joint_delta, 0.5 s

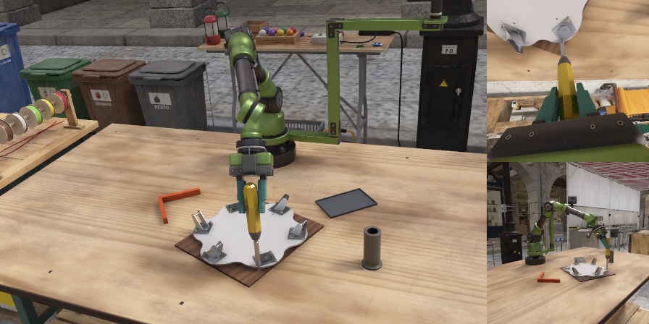R joints -1 34 25 82 -37 39 9, 578 180 182, 54 15 -83, -28 96 0, 34. Camera 1436 589 783, -80 -39 -45, -39 92 -10

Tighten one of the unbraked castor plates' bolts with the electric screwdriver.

R499504498504500494504466
